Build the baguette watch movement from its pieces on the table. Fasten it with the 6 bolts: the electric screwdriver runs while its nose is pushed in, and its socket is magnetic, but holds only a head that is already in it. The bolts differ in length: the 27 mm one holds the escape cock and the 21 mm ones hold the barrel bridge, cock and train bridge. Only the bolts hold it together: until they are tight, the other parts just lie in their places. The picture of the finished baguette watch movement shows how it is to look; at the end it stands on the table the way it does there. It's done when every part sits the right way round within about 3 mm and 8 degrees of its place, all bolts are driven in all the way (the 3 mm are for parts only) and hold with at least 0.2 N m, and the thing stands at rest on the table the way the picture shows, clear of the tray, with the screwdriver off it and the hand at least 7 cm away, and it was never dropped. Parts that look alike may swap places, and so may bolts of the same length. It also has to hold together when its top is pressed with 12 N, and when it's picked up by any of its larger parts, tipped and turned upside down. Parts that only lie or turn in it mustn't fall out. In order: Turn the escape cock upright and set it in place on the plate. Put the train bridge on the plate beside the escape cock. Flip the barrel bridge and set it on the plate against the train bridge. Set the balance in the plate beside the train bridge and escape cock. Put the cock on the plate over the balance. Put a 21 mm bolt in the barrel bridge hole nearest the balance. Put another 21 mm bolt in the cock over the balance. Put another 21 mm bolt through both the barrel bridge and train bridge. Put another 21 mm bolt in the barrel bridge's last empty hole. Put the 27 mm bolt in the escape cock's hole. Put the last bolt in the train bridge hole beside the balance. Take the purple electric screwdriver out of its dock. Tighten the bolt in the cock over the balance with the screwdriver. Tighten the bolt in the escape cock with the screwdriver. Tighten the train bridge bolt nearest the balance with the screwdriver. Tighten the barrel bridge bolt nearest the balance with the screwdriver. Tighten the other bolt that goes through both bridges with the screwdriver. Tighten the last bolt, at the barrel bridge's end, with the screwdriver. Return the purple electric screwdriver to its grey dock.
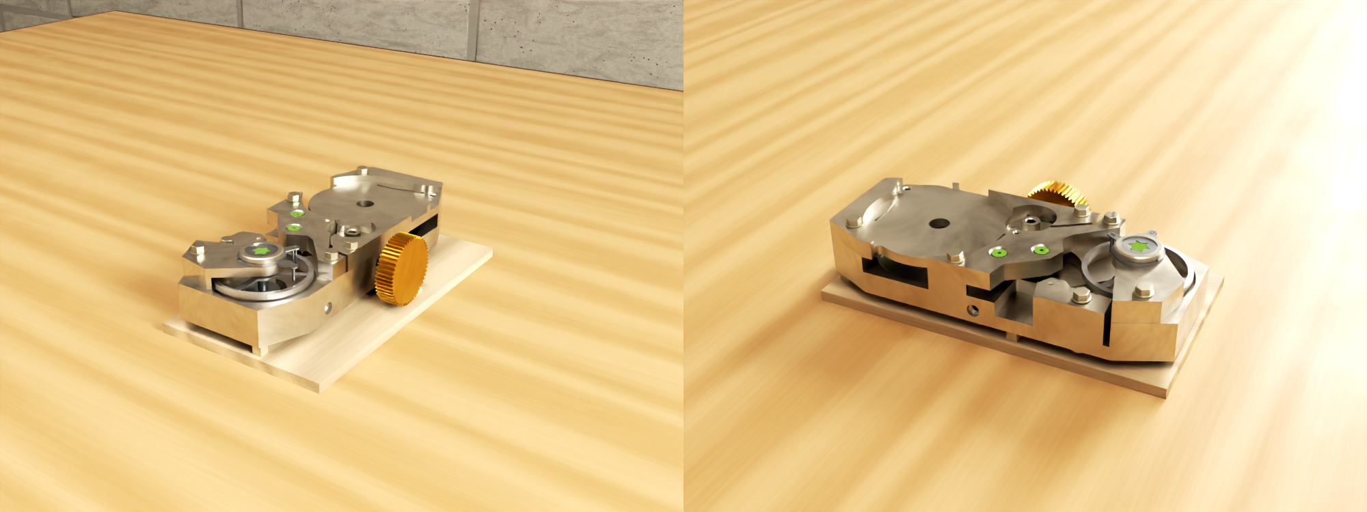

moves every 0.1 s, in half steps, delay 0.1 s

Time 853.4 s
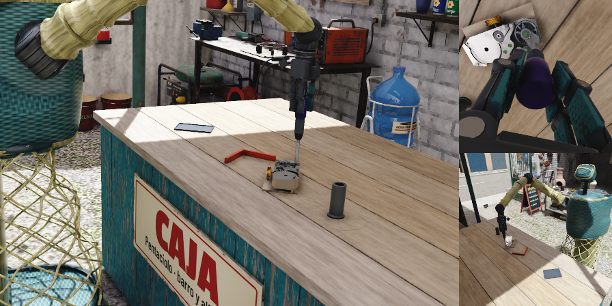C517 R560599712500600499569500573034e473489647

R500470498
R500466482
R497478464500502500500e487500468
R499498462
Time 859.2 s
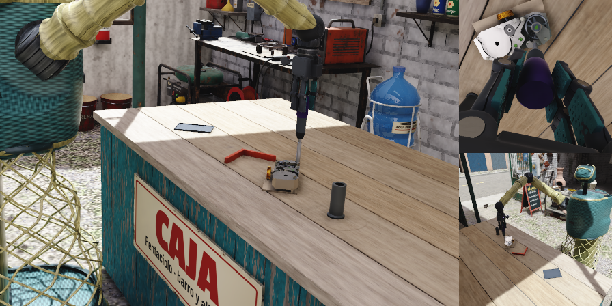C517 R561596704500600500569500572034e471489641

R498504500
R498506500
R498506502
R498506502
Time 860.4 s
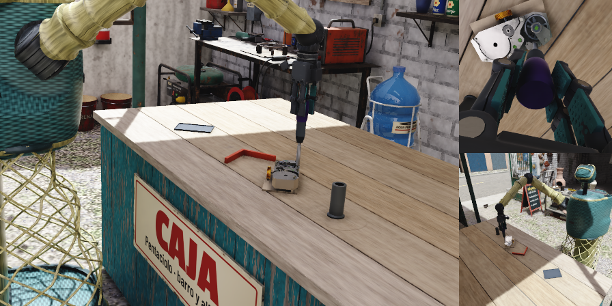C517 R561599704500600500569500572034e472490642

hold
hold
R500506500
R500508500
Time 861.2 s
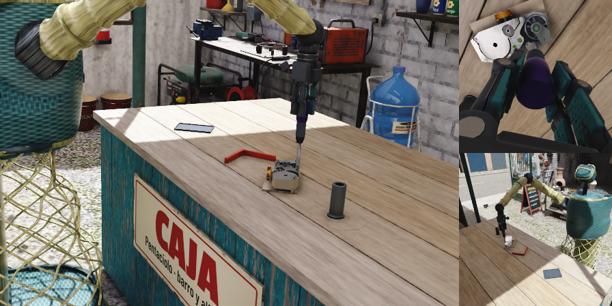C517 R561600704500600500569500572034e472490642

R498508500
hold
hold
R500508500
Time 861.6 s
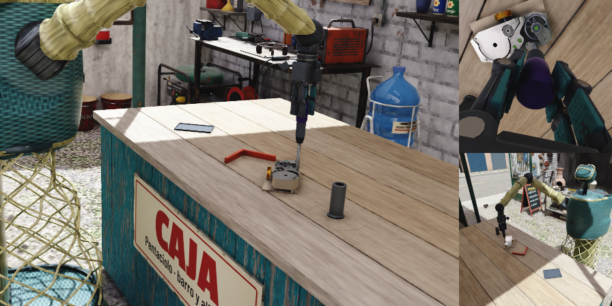C517 R561600704500600500569500572034e472490642

hold
hold
hold
R500508500
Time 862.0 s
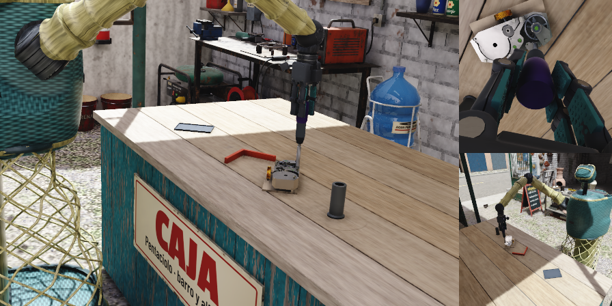C517 R561600704500600500569500572034e472490642

hold
hold
hold
hold
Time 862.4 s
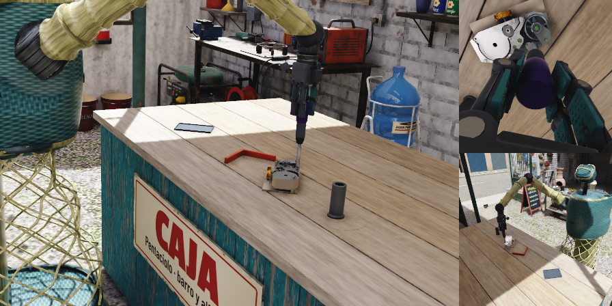C517 R561600704500600500569500572034e472490642

R500508500
hold
hold
hold
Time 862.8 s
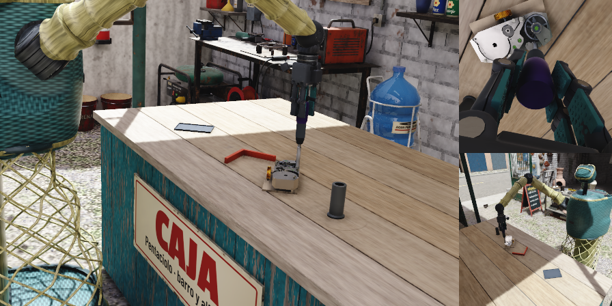C517 R561600704500600500569500572034e472490642

R498508500
hold
R500508500
hold
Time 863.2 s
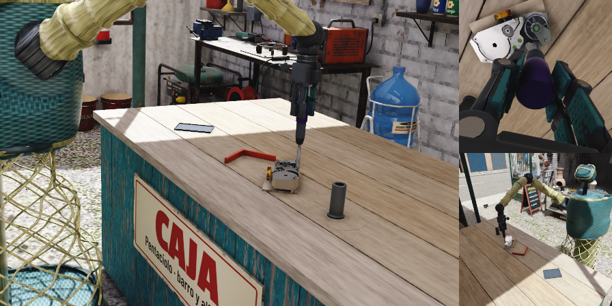C517 R561601704500600500569500572034e472490642

hold
hold
hold
R500508502
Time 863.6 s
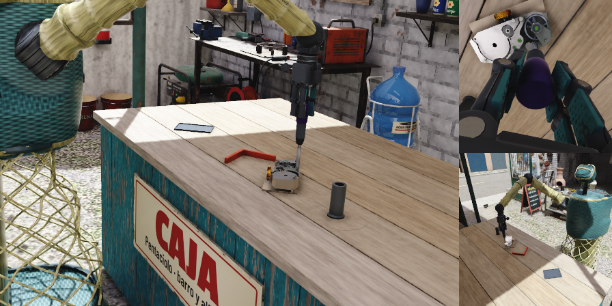C517 R561601704500600500569500572034e472490642

hold
R500508500
R498508500
hold
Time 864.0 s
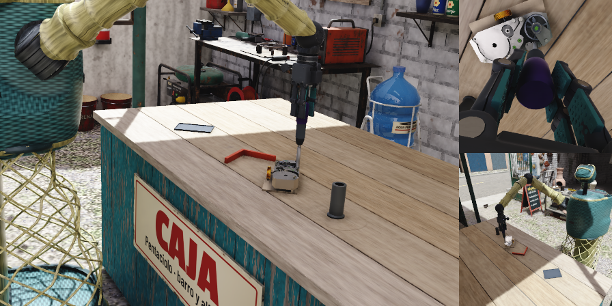C517 R561601704500600499569501572034e472490642

hold
R500508500
hold
hold
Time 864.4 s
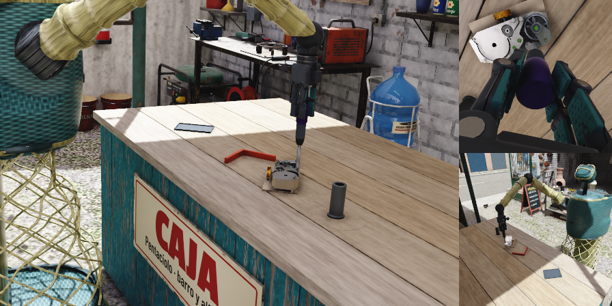C517 R561601704500600500569500573034e472490642

hold
R500508502
hold
hold
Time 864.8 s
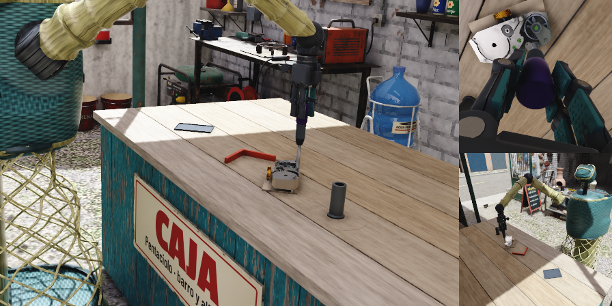C517 R561601704500600500569500572035e472490642

R498508500
hold
hold
hold
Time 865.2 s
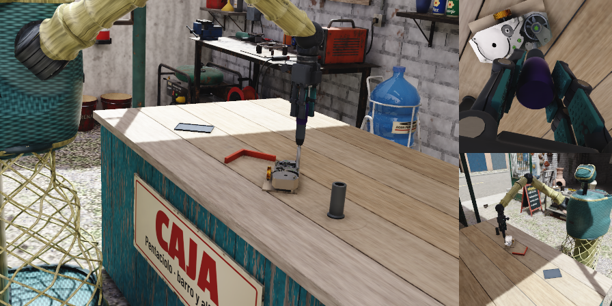C517 R561601704500600499569500572035e472490642

hold
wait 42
R500500500
R500488500e498502492
R498478500
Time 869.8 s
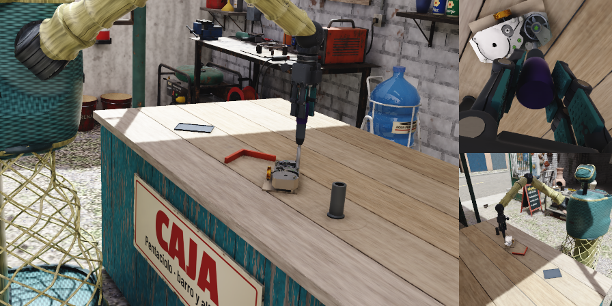C517 R561600704500600500569500572035e472490642

R496468500
R478460500
R456464503
R438476501e465470473
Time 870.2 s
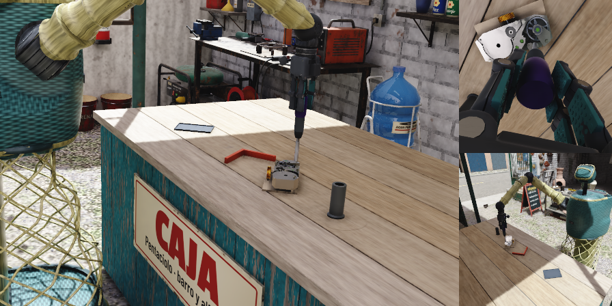C517 R558595704500600500569500572035e470488641

R430490499
R444502501
R464506503
R482504502
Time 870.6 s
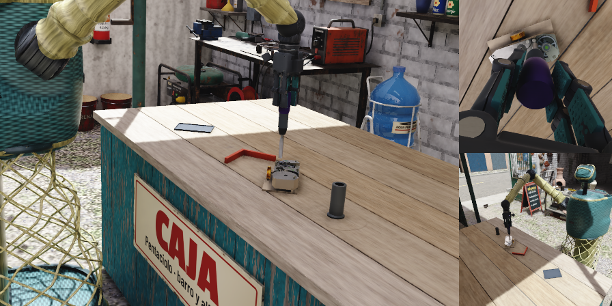C517 R545594704501600500569500572035e463482636

hold
hold
hold
hold
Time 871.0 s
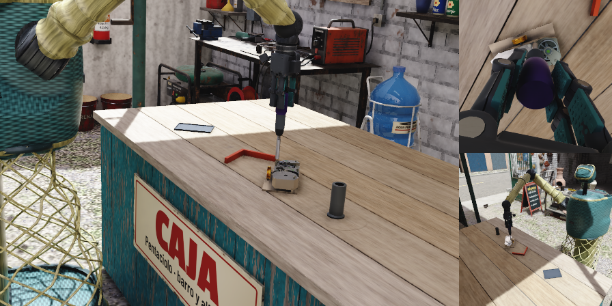C517 R544594704500600500570500572035e462481635

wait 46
R500498502
R500500502
R500502502
R500504502
R500506500
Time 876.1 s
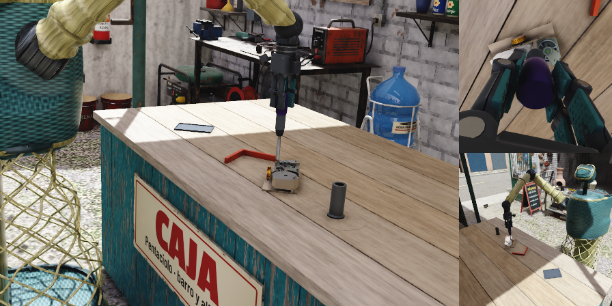C517 R544595704500600500570500572035e462482636

R498506500
R498506500
R498506502
R498506502
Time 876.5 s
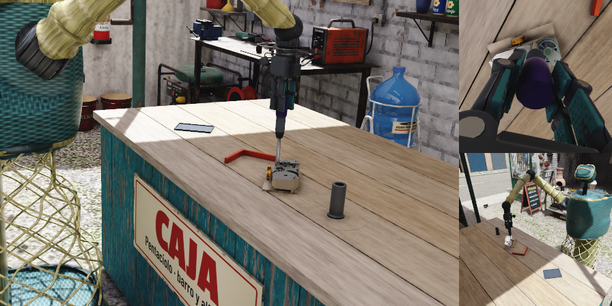C517 R545597704500600500570500572035e463482636

R498508500
R500510500e506510492
R500510500
R498510500
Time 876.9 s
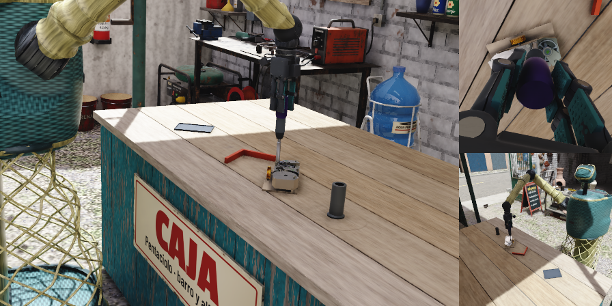C517 R544597704501600500569500572035e463482636

R498508500500500500500
R498506500
hold
hold
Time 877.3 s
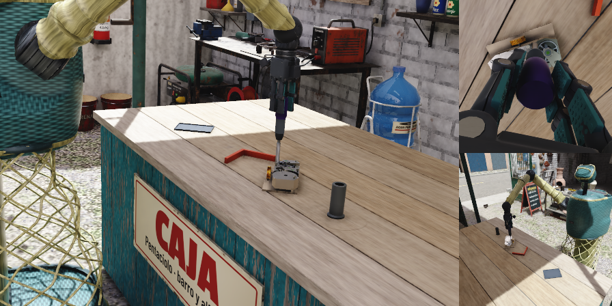C517 R544598704500600500569500572034e464483635

hold
hold
R500506502
hold
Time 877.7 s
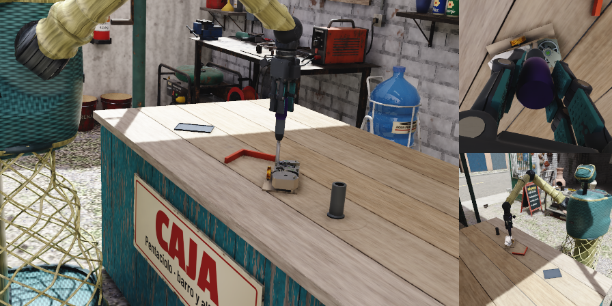C517 R544598704500600500569500572034e464483635

R500506500
hold
hold
R500506500
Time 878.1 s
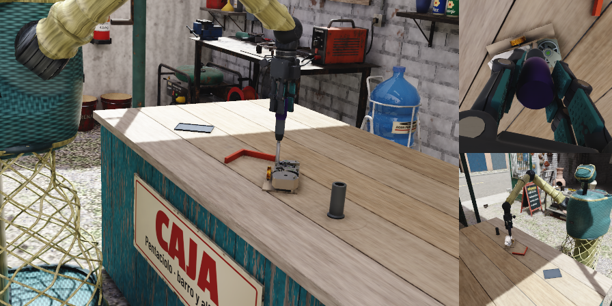C517 R544598704500600500569500572034e464483636

hold
hold
R500506500
hold
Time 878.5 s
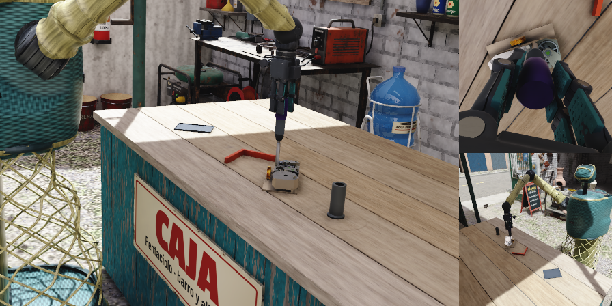C517 R544598704500600500569500572034e464483636

R500508500
hold
hold
hold
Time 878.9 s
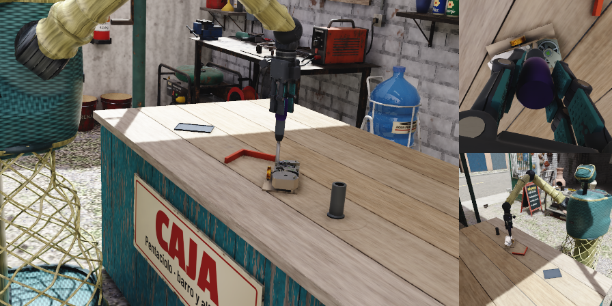C517 R544599704500600500569500572034e464483636

hold
hold
R500508500
hold
